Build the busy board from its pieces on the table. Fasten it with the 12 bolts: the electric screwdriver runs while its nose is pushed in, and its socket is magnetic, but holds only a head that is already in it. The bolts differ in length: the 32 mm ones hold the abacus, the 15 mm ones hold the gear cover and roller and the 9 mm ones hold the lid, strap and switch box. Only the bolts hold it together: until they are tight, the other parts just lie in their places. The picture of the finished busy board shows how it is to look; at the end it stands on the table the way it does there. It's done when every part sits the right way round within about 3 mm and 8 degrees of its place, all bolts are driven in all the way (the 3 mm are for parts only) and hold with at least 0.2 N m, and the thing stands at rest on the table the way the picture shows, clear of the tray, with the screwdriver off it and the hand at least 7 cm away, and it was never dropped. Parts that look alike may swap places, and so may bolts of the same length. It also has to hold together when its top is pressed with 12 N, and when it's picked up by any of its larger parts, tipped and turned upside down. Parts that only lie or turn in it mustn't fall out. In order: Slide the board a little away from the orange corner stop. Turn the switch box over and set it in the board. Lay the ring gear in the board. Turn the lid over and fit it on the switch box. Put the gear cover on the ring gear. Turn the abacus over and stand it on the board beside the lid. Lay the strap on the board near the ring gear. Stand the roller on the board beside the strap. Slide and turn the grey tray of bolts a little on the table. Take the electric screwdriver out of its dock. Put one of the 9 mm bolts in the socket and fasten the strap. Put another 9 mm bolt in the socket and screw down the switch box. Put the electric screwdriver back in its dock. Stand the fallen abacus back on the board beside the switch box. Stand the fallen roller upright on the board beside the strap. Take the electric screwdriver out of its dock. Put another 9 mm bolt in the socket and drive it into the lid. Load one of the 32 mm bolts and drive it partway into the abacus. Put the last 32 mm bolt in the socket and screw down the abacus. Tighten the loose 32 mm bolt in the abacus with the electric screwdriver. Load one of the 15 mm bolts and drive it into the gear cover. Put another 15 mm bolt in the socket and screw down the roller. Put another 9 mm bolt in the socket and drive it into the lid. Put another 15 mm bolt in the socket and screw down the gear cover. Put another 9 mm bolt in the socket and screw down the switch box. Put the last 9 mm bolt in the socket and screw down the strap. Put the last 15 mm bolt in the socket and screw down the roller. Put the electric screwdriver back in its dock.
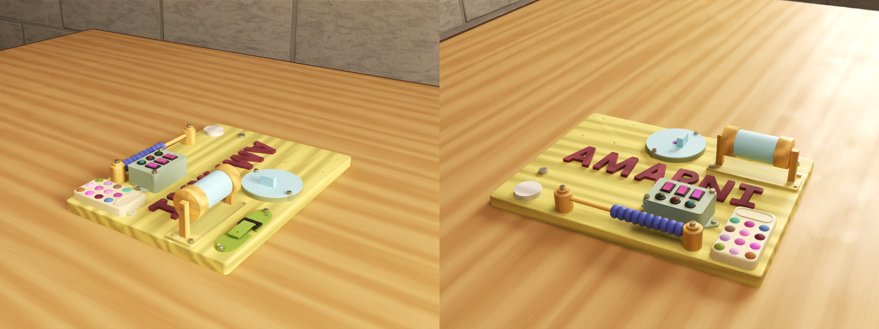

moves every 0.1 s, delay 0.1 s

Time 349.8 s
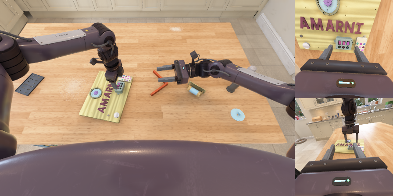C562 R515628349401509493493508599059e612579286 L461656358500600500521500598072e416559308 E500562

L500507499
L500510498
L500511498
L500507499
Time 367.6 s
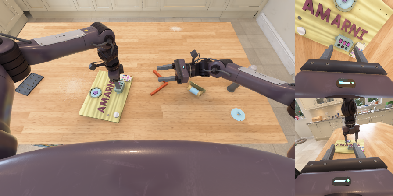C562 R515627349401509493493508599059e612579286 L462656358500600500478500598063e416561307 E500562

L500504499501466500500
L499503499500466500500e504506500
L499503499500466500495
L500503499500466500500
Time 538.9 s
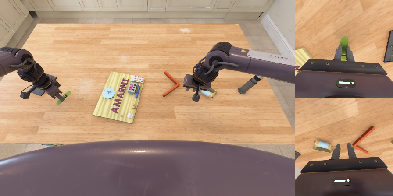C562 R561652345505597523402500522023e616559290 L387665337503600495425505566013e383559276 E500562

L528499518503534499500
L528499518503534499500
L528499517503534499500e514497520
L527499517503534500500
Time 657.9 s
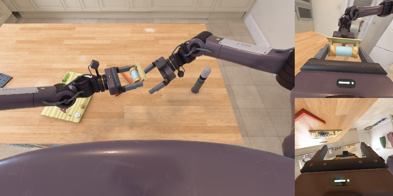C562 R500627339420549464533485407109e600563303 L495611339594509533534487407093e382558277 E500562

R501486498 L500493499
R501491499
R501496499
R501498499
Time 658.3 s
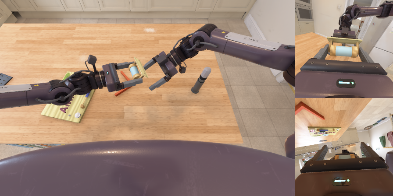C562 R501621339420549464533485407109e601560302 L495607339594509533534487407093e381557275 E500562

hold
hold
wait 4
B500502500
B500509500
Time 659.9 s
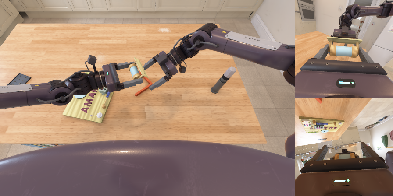C562 R501620339420549464533485407109e605560302 L494608339594509533534487407093e385557275 E500562

B500557500
L501499499 B500553500
B500548500
B500541500
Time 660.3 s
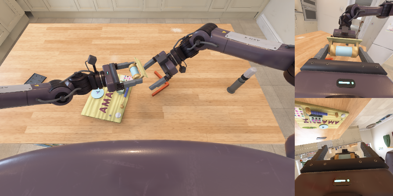C562 R501620339421549464533485407109e605560302 L495608339594509533534487407093e385557275 E500562

B500532500
B500522500
B501512500
hold
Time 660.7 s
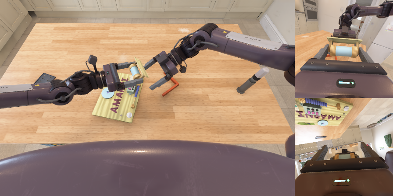C562 R502620339421549464533485407109e604560302 L495608339594509533534487407093e384557275 E500562

hold
hold
hold
hold
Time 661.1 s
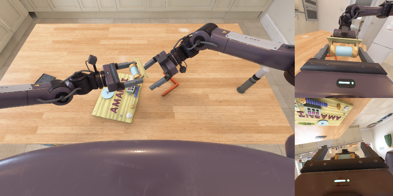C562 R501620339420549464533485407109e601560302 L494607339594509533534487407093e381557275 E500562

hold
hold
hold
hold
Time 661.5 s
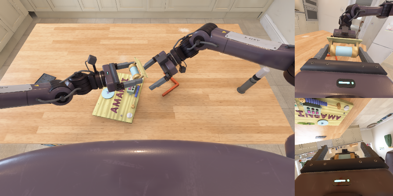C562 R501620339420549464533485407109e602560302 L495608339594509533534487407093e382557275 E500562

hold
hold
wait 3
R501501499 L500500499
R500505499 L500505499
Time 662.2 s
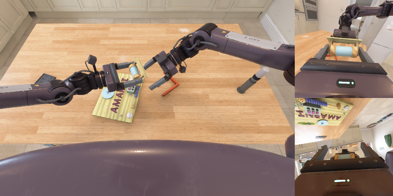C562 R501620339420549464533485407109e602560302 L495608339594509533534487407093e382557275 E500562

R500511498e498513502 L501512499e501513502
R500518498e499521501 L501518499e500522501
R501523499e499526501 L500523499e500526500
R501526500e499528502 L500526499e500528501
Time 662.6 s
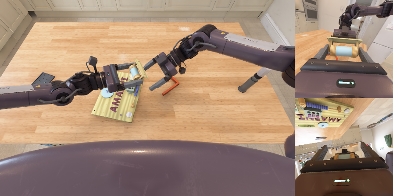C562 R501622339420549464533485407109e601561303 L495609339594509533534487407093e382558275 E500562

R500530499e499531502 L500530499e501532502
R500532498e499534502 L501532499e500534502
R500532499e501535502 L500532499e500535503
R501532499e502534502 L500531499e499534503
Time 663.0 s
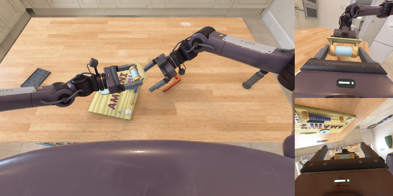C562 R501624339420549464533485407109e600564302 L495612339594509533534487407093e382561275 E500562

R500529499e503531503 L500529499e499532504
R500526499e504527503 L501525499e499529504
R500520499e505522503 L501520499e498524504
R500514499e505517503 L500514498e498517505
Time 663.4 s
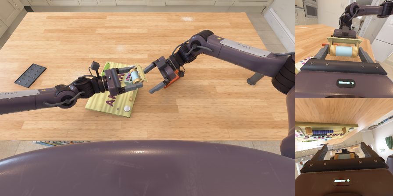C562 R501628339420549465533485407109e600567302 L495615339594509533534487407093e382564274 E500562

R500507500e505510503 L500507498e498510504
Re504504503
Le500502503
R501499499
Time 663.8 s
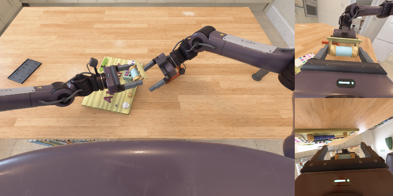C562 R500622339420549464533485407109e601562303 L495609339594509533534487407093e381560274 E500562

hold
hold
hold
hold
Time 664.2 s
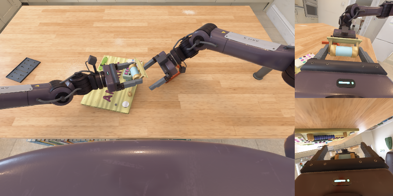C562 R501621339420549464533485407109e601561303 L495608339594509533534487407093e382558275 E500562

hold
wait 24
R503499499 L499500501496500500500
R507498499 L497500504491500500500
R512497499 L493500507483500499500
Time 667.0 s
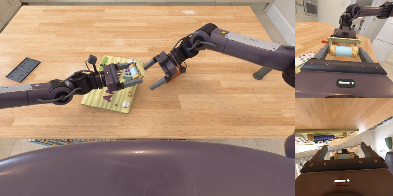C562 R501621339420549464533485407109e601561302 L494609340594510532534483407093e382558275 E500562

R516497499 L490500510475500499500
R519497498 L487501512470500499500
R521497498 L485501514467499500500
R522496499 L484502515465497500500
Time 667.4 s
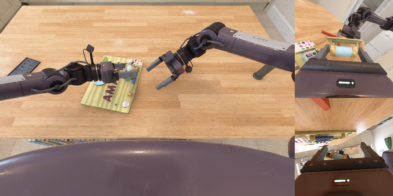C562 R509620339420549464533485407109e605559300 L489609345594520527533448421093e381555274 E500562

R522496499 L483502517465496501500
R522497499 L483501517465495502500e506492511
R521497499e506493496 L483501518465494502500
R521497499 L483502518466493503500e508493515
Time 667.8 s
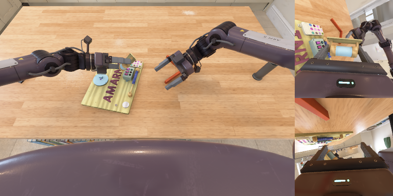C562 R518620339420549464533485407109e609558297 L481612353592534518538416462093e382555276 E500562

R518498499 L482502517466492504500
R513496500 L482499519467491505500
R508499498 L482503517466490505500
R504499499 L482502517467489506500
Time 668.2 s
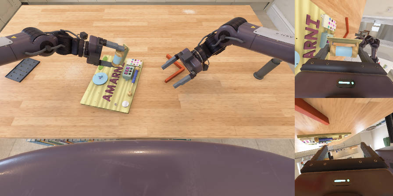C562 R525617339420549464533485407109e612554295 L473611361588546509545412513093e385549282 E500562

R502499499 L482502517468488507500
L483502517469487508500
L484504516469486509500
L486508514469485509500
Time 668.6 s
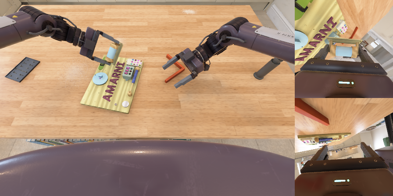C562 R526617339420549464533485407109e612553295 L465613369582557499545435561093e392547290 E500562

L487511512470485510500
L488515509472484511500
L489517508474484511500
L491519506479487509500
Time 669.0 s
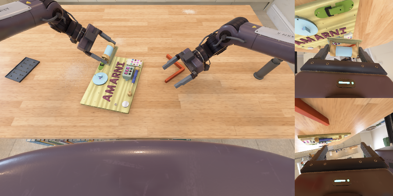C562 R526617339420549464533485407109e612553294 L459619374574567490533477592093e403545300 E500562

L494518505485490507500
L497518502491494505500
L499516499496497503500
L499511498
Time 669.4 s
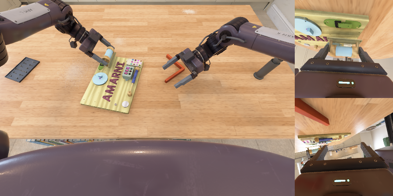C562 R526617339420549464533485407109e612553294 L456627376569571485522499598093e414548307 E500562

L500507498
L500503498
hold
hold
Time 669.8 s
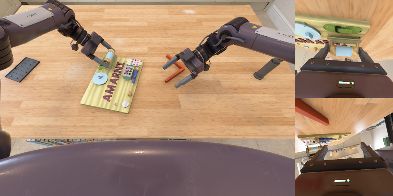C562 R526617339420549464533485407109e612553294 L456630376569571486521499598093e416550308 E500562

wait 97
L500500498
L500501498
L500502497
L499502497500501500500
L499502497
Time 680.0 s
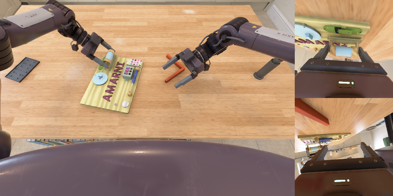C562 R526617339420549464533485407109e612553294 L456630375569571486521499598093e416550308 E500562

L500502497
L500502497
L499501497
L499501498
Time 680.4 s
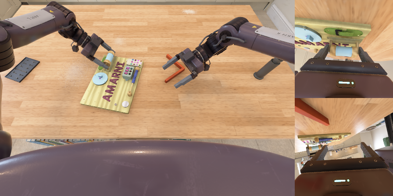C562 R526617339420549464533485407109e612553294 L456632375569571485522499598093e416551308 E500562

hold
hold
L500501499
L499501500
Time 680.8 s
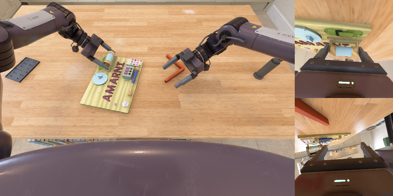C562 R526617339420549464533485407109e612553295 L456632375569571485522499598093e416551308 E500562

L498501499
hold
L498501498
L499501497
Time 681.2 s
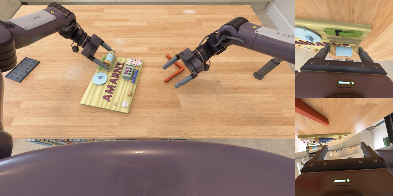C562 R526617339420549464533485407109e612553295 L456632375569571484522500598093e416552308 E500562

L500501497
L500501498
hold
L500501499
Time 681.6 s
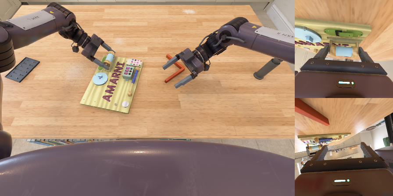C562 R526617339420549464533485407109e612553294 L456632375569571485522500598093e416552308 E500562

hold
hold
L499500498
L499501498
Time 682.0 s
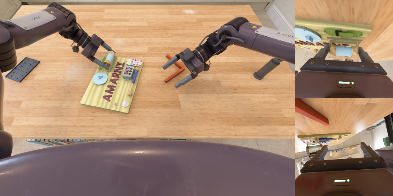C562 R526617339420549464533485407109e612553295 L456632375569571485522500598093e416552308 E500562

L499502498
L500503498
hold
hold
hold
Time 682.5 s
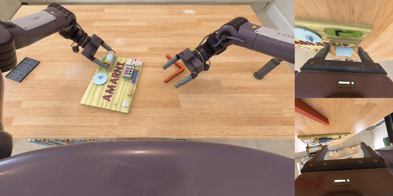C562 R526617339420549464533485407109e612553295 L456632375569570485522500598093e416552309 E500562

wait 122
L500502498
L500501498500500500514
L500500499500500500509
hold
hold
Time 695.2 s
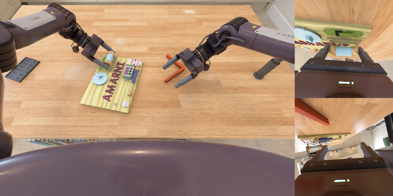C562 R526617339420549464533485407109e612553295 L456632375570570485522500598098e416552308 E500562

hold
L501498497
L500496497
L498491498
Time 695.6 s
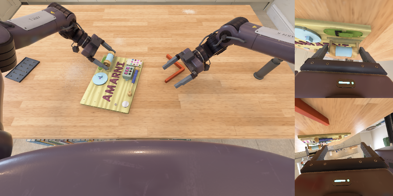C562 R526617339420549464533485407109e612553294 L456632375569570485522500598102e416552308 E500562

L496485499
L496483499
L496485498
L497490498
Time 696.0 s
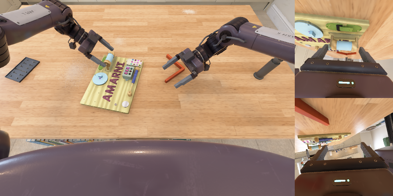C562 R526617339420549464533485407109e612553294 L455626375569570485522500598102e415549308 E500562

hold
hold
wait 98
L500498498
L500490498
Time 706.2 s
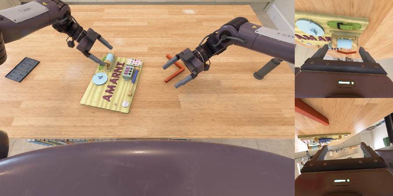C562 R526617339420549464533485407109e612553294 L454625375569570485522500598102e415547307 E500562

L500481498
L500476498e500487499
L500477498
L500485498
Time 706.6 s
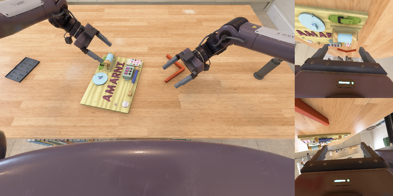C562 R526617339420549464533485407109e612553294 L454618375569571485522500598102e413543306 E500562

hold
hold
hold
hold
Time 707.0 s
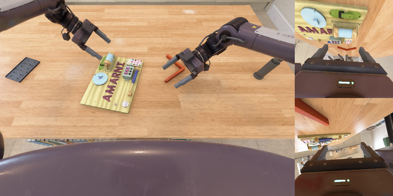C562 R526617339420549464533485407109e612553294 L454615375569570485522500598102e413541306 E500562

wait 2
L500499498
B500501500
B500509500
B500524500
B500536499
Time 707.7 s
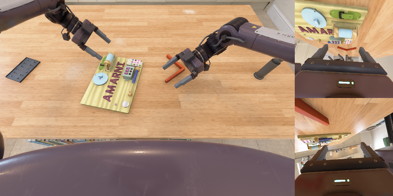C562 R525617339420548464533485407109e611553294 L453615375569571485522500598102e412541306 E500562

B500539500
B500533500
B500518500
hold
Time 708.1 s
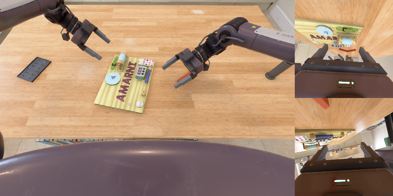C562 R526617339421549464533485407109e614553295 L454615375570570485522500598102e415541306 E500562

hold
hold
hold
hold
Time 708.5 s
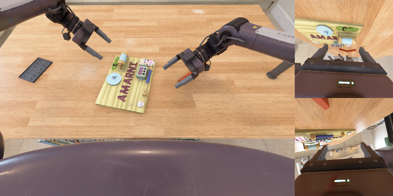C562 R526617339420548464533485407109e611553294 L454614375569571485522500598102e412541306 E500562

hold
hold
hold
hold
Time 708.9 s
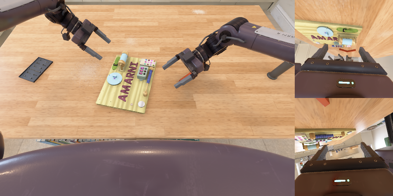C562 R526617339420549464533485407109e612553294 L454615375569570485522500598102e413541306 E500562

hold
hold
hold
hold
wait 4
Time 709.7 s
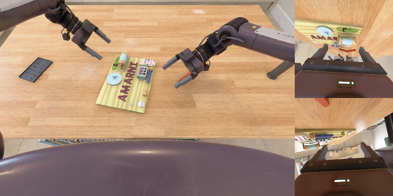C562 R526617339420549464533485407109e612553294 L454615375569570485522500598102e413541306 E500562

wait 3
L499499498
L494500498499498502500
L486501498498495503500
L476502497497491506500
L466504496495488508505
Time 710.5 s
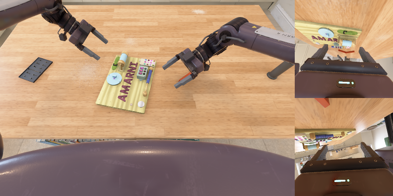C562 R526617339420549464533485407109e612553294 L449615375567573487517503599102e412540305 E500562

L458506496494485510500
L453507497494483511503
L451507497494482511500
L451507497494482510500
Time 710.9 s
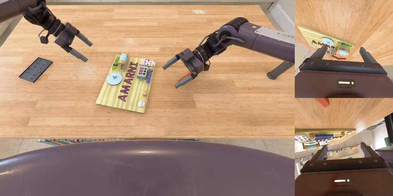C562 R526617339420549464533485407109e612553295 L430618374558581495492512599107e406539302 E500562

L451507497495481510500
L451507496496481510500
L451506496497481509500
L452506496497481509500
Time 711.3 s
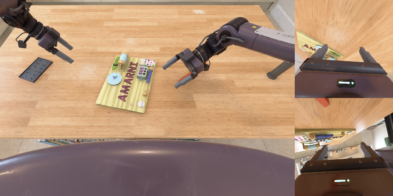C562 R526617339420549464533485407109e612553295 L409621373546589504462516591105e402540298 E500562

L452506496497480509500
L451506497498479508503
L451505497499480507500
L451505496500480507504
